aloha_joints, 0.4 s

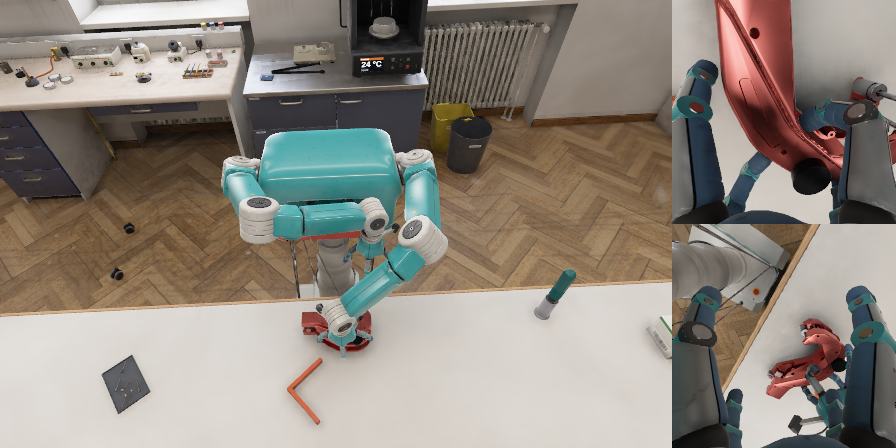R joints 115 9 -81 95 -71 77 -60, 270 114 977, 0 -1 -100, 97 -23 0, 126, tips 0 -73 123, 73 0 123, 0 73 123, -73 0 123. L joints 103 17 -113 76 -58 61 -117, 434 27 816, -16 5 -99, -99 3 16, 35, tips 0 25 111, 75 0 122, 0 -24 109, -81 0 119. Torso joints 410. Base. Camera 961 31 1930, -67 -1 -74, 2 100 -4
[1.792, 0.295, -1.975, 1.333, -1.012, 1.059, -2.048, 0.28, 0.000, 0.025, 0.111, 0.075, 0.000, 0.122, 0.000, -0.024, 0.109, -0.081, 0.000, 0.119, 2.008, 0.150, -1.414, 1.651, -1.246, 1.341, -1.045, 1.00, 0.000, -0.073, 0.123, 0.073, 0.000, 0.123, 0.000, 0.073, 0.123, -0.073, 0.000, 0.123, 0.410, 0.000, 0.000, 0.000]

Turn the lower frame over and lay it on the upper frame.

[1.788, 0.295, -1.976, 1.332, -1.013, 1.058, -2.049, 0.17, 0.000, 0.010, 0.102, 0.074, 0.000, 0.122, 0.000, -0.004, 0.098, -0.078, 0.000, 0.120, 2.008, 0.150, -1.414, 1.652, -1.246, 1.341, -1.044, 1.00, 0.000, -0.072, 0.123, 0.073, 0.000, 0.123, 0.000, 0.073, 0.123, -0.073, 0.000, 0.123, 0.410, 0.000, 0.000, 0.000]
